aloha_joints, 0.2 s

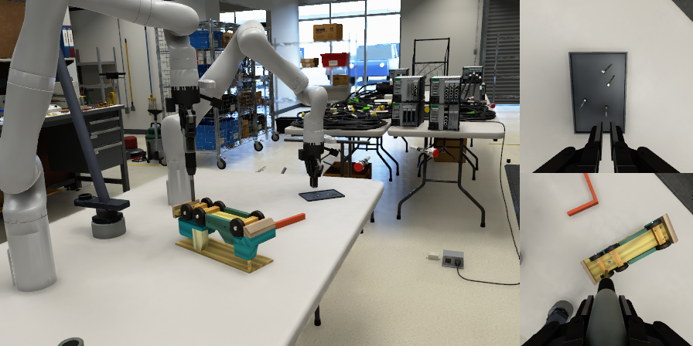R joints 38 17 -19 88 6 76 -16, 319 -5 303, -1 -1 -100, 66 -75 0, 35. L joints 1 46 43 97 -39 52 18, 503 532 68, -1 0 -100, 64 -77 0, 10. Camera 990 -1062 509, -39 89 -24, 92 39 -4
[0.022, 0.808, 0.748, 1.700, -0.673, 0.912, 0.310, 0.12, 0.657, 0.295, -0.326, 1.541, 0.100, 1.331, -0.277, 0.41]

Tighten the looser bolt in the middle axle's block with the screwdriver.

[0.022, 0.808, 0.748, 1.700, -0.673, 0.912, 0.310, 0.12, 0.655, 0.294, -0.326, 1.544, 0.099, 1.329, -0.273, 0.30]
